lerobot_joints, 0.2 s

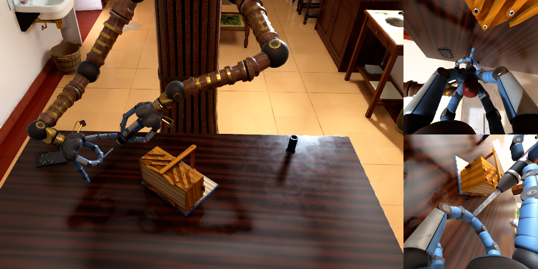R joints 57 39 -51 63 86 -98 -18, 690 -355 921, 6 84 -54, 98 6 19, 0, tips 0 -7 163, 138 0 164, 0 7 163, -137 0 165. L joints 20 79 -106 97 75 -29 -39, 661 -235 1043, 14 -72 -68, 54 63 -56, 28, tips 0 23 177, 22 0 177, 1 -24 178, -24 -1 178. Torso joints 466. Base. Camera 1720 48 1982, -75 2 -66, 1 100 2
{"right_j1.pos": 57.1, "right_j2.pos": 39.0, "right_j3.pos": -51.0, "right_j4.pos": 63.4, "right_j5.pos": 86.1, "right_j6.pos": -97.6, "right_j7.pos": -18.1, "right_grip.pos": 0, "right_thumb_x.pos": 0.0, "right_thumb_y.pos": -6.9, "right_thumb_z.pos": 162.8, "right_index_x.pos": 138.3, "right_index_y.pos": 0.0, "right_index_z.pos": 163.8, "right_middle_x.pos": 0.2, "right_middle_y.pos": 7.3, "right_middle_z.pos": 162.7, "right_ring_x.pos": -137.0, "right_ring_y.pos": 0.0, "right_ring_z.pos": 165.2, "left_j1.pos": 20.5, "left_j2.pos": 78.7, "left_j3.pos": -105.5, "left_j4.pos": 96.9, "left_j5.pos": 74.8, "left_j6.pos": -28.6, "left_j7.pos": -38.5, "left_grip.pos": 14, "left_thumb_x.pos": 0.0, "left_thumb_y.pos": 23.0, "left_thumb_z.pos": 177.5, "left_index_x.pos": 22.5, "left_index_y.pos": -0.4, "left_index_z.pos": 177.3, "left_middle_x.pos": 0.7, "left_middle_y.pos": -24.3, "left_middle_z.pos": 178.1, "left_ring_x.pos": -24.1, "left_ring_y.pos": -0.5, "left_ring_z.pos": 177.9, "t1.pos": 465.9, "forward.pos": 0.0, "left.pos": 0.0, "turn_left.pos": 0.0}

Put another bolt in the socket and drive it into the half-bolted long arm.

{"right_j1.pos": 57.1, "right_j2.pos": 39.0, "right_j3.pos": -51.0, "right_j4.pos": 63.4, "right_j5.pos": 86.1, "right_j6.pos": -97.7, "right_j7.pos": -18.1, "right_grip.pos": 0, "right_thumb_x.pos": 0.0, "right_thumb_y.pos": -3.9, "right_thumb_z.pos": 160.7, "right_index_x.pos": 137.8, "right_index_y.pos": 0.0, "right_index_z.pos": 163.8, "right_middle_x.pos": 0.2, "right_middle_y.pos": 2.3, "right_middle_z.pos": 158.7, "right_ring_x.pos": -141.4, "right_ring_y.pos": 0.0, "right_ring_z.pos": 161.8, "left_j1.pos": 20.5, "left_j2.pos": 78.6, "left_j3.pos": -105.5, "left_j4.pos": 97.0, "left_j5.pos": 74.8, "left_j6.pos": -28.6, "left_j7.pos": -38.5, "left_grip.pos": 6, "left_thumb_x.pos": 3.0, "left_thumb_y.pos": -4.0, "left_thumb_z.pos": 160.4, "left_index_x.pos": -16.6, "left_index_y.pos": 0.3, "left_index_z.pos": 149.4, "left_middle_x.pos": 0.3, "left_middle_y.pos": 18.7, "left_middle_z.pos": 146.1, "left_ring_x.pos": 13.7, "left_ring_y.pos": -2.2, "left_ring_z.pos": 150.9, "t1.pos": 466.0, "forward.pos": 0.1, "left.pos": 0.1, "turn_left.pos": 0.0}
